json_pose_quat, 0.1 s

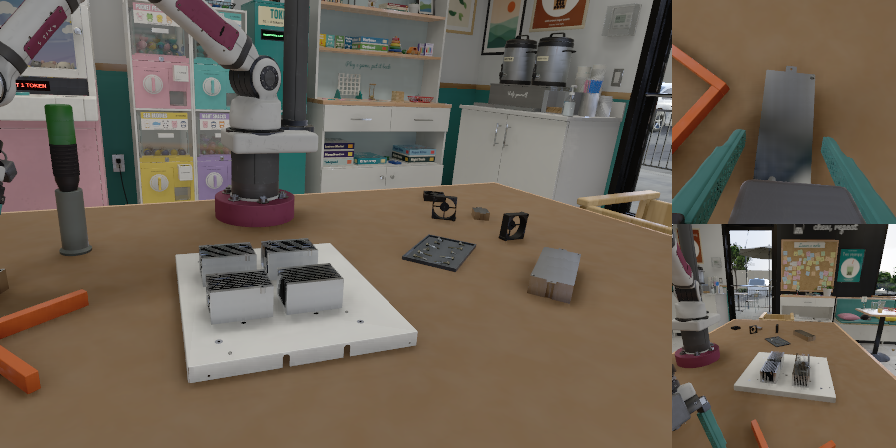R 293 -471 54, 44 -22 -87, -44 -90 0, 76. Camera 949 -277 298, -85 43 -30, 43 90 5
{"arm": {"position": [0.293, -0.471, 0.054], "rotation": [0.059, 0.942, -0.218, 0.249], "gripper": 0.076}}

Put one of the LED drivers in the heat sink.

{"arm": {"position": [0.301, -0.475, 0.035], "rotation": [0.061, 0.941, -0.219, 0.251]}}
